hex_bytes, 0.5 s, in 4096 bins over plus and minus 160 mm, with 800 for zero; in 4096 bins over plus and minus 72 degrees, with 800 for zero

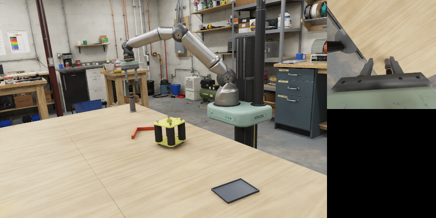R -220 194 1597, 5 98 -17, -100 4 -4, 48. Base. Camera 426, -2 24 97, 100 7 0

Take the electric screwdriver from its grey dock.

4828E27677C97118288D3800800800
